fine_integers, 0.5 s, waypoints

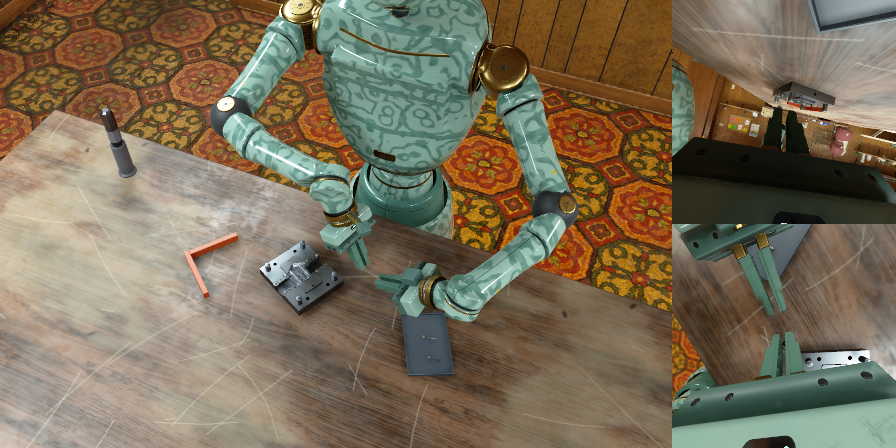R 512 87 107, 11 38 -92, 95 -31 -2, 6. L 525 143 83, -18 -86 -48, 98 -19 -3, 7. Base. Camera 1304 407 1279, -57 -27 -77, -41 91 -2
51194,8660,10705,-23159,-16636,-4576,605,52533,14305,8277,17347,14627,-10607,739,0,0,0

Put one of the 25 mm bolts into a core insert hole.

53053,4886,9730,-28608,-9107,-2999,7,58292,24421,6987,21509,21207,-3371,870,-11,-20,-2
